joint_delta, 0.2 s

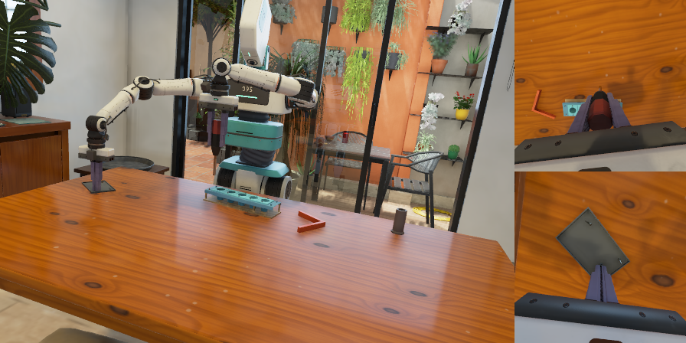R joints 87 43 -126 50 -65 60 171, 552 -454 15, 0 0 -100, -18 98 0, 2. L joints 96 13 -83 72 -86 100 61, 519 49 270, -1 0 -100, 2 -100 0, 34. Torso joints 375. Base. Camera 1725 634 500, -92 -32 -23, -35 93 10

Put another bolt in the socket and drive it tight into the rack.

R518511499522494505499498 L501500501501501501501466 B500500500
